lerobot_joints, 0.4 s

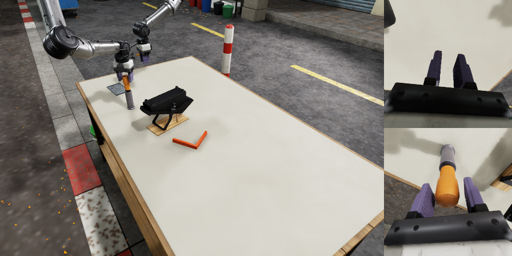R joints 41 30 -102 110 36 -74 -13, 264 -89 192, 0 0 -100, 96 27 0, 52. L joints 60 28 -123 118 40 -67 -12, 254 105 228, 1 0 -100, -86 51 -1, 23. Torso joints 636. Base. Camera 1166 -1004 788, -37 70 -61, 88 47 0
{"right_j1.pos": 41.3, "right_j2.pos": 30.3, "right_j3.pos": -102.5, "right_j4.pos": 109.8, "right_j5.pos": 35.9, "right_j6.pos": -74.5, "right_j7.pos": -13.5, "right_grip.pos": 55, "left_j1.pos": 60.2, "left_j2.pos": 28.1, "left_j3.pos": -123.1, "left_j4.pos": 118.0, "left_j5.pos": 40.2, "left_j6.pos": -67.3, "left_j7.pos": -11.6, "left_grip.pos": 25, "t1.pos": 635.6, "forward.pos": 0.0, "left.pos": 0.0, "turn_left.pos": 0.0}

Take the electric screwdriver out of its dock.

{"right_j1.pos": 40.0, "right_j2.pos": 29.5, "right_j3.pos": -102.8, "right_j4.pos": 106.4, "right_j5.pos": 34.9, "right_j6.pos": -72.1, "right_j7.pos": -14.4, "right_grip.pos": 55, "left_j1.pos": 60.1, "left_j2.pos": 28.1, "left_j3.pos": -123.1, "left_j4.pos": 118.0, "left_j5.pos": 40.2, "left_j6.pos": -67.3, "left_j7.pos": -11.7, "left_grip.pos": 25, "t1.pos": 635.6, "forward.pos": 0.0, "left.pos": 0.0, "turn_left.pos": 0.0}
